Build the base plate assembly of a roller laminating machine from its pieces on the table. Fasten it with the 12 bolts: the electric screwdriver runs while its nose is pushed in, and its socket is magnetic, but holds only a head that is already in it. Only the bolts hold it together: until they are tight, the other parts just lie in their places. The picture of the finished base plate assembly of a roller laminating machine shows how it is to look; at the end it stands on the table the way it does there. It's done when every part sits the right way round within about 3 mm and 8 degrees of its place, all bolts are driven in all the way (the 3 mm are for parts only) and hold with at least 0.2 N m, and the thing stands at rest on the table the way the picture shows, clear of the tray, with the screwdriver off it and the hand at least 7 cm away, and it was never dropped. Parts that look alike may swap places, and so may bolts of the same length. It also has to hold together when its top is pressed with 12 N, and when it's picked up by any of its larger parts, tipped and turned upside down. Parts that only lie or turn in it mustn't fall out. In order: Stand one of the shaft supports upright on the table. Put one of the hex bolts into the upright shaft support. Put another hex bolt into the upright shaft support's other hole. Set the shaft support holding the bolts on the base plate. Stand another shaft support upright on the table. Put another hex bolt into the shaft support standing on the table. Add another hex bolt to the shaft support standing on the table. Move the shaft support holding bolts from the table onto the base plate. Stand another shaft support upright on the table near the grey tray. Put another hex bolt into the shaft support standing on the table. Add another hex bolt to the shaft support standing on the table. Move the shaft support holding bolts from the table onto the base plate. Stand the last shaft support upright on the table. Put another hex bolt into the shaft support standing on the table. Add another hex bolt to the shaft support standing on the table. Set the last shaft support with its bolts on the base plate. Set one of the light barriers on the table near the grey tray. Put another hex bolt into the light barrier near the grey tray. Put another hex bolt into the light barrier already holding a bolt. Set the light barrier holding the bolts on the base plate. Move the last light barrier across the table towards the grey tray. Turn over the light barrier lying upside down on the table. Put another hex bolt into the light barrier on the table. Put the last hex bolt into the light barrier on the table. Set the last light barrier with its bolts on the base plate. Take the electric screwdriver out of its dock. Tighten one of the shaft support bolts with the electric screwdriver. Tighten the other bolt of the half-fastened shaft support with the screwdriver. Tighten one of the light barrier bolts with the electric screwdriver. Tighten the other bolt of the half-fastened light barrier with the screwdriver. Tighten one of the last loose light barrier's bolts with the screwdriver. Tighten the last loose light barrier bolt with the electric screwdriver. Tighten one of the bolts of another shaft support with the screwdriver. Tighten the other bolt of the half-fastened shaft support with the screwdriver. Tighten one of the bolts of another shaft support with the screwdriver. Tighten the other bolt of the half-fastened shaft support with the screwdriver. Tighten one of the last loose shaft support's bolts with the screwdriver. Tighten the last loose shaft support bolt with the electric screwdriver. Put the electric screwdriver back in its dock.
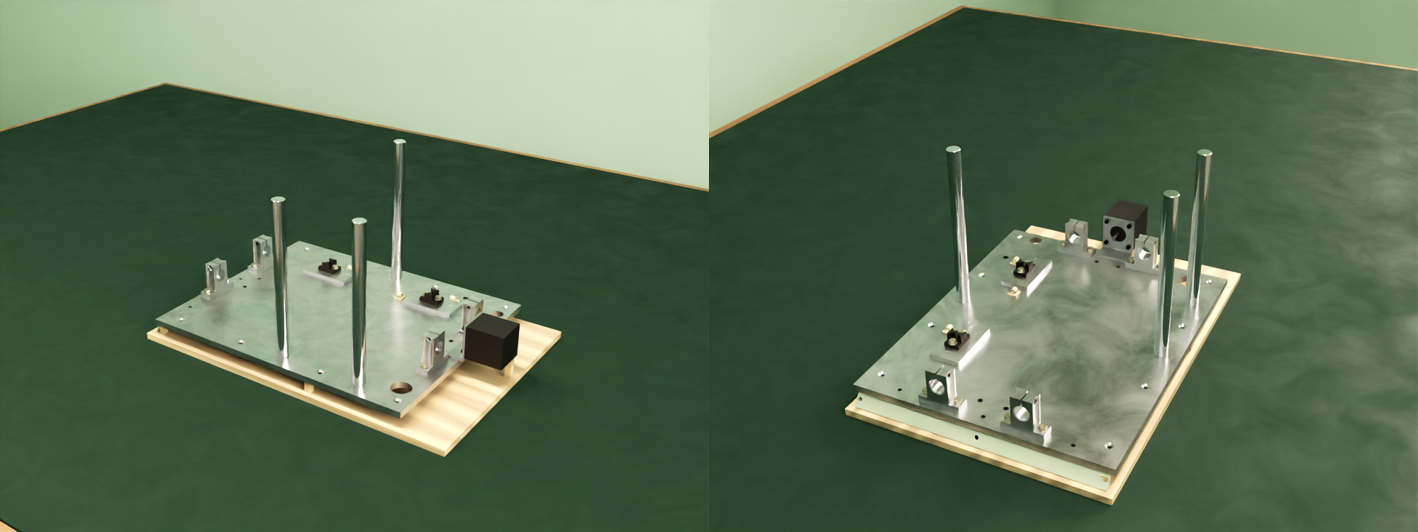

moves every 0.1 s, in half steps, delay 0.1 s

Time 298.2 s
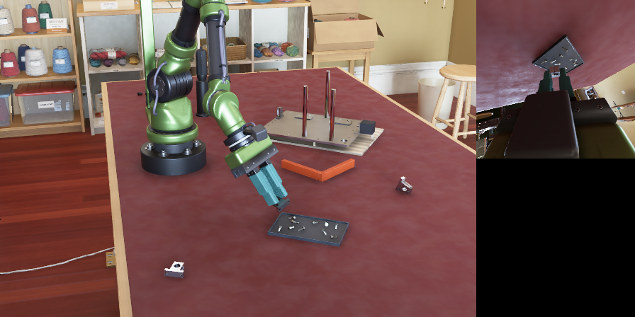C522 R525641543552584483566473570017e486534603

R556498580546468509500
R537498584547470518500
R520498589547472525500
R506498585546474532500
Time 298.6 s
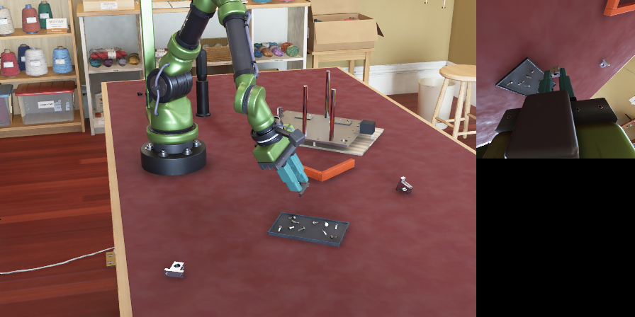C522 R534640563538588527555455570017e492538602

R492500576542476540500
R481504567536478545500
R475506559529478550500
R470508550523480555500
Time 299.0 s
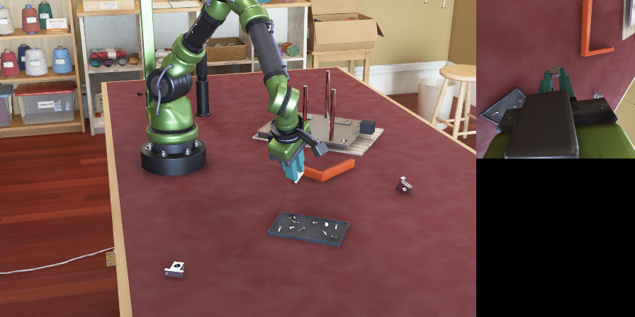C522 R531641575506586550558456568017e501543602

R466510542516480557500
R462516537509480559500
R463522532502482558500
R467528525497484554500
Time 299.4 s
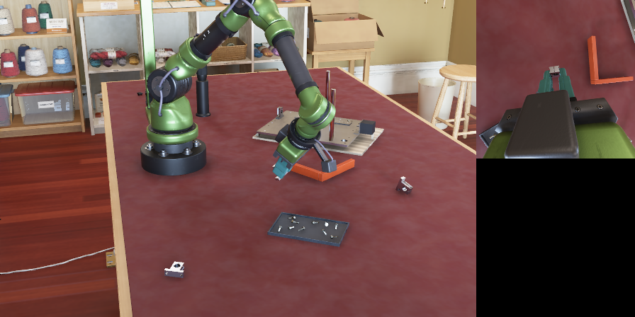C522 R523644583464576554563478574017e512552604

R472530518493484546500
R479532514492488535500
R487530507494492523500
R492524504496494512500
